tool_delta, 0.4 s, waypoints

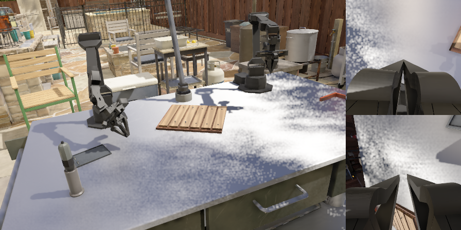R -231 507 966, 60 74 -31, -62 67 41, 13. L 468 386 1309, -1 100 -9, -100 0 6, 0. Camera 574, -3 41 91, 100 8 0

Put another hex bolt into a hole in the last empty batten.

R555522480500512560501 L500500500500500501500
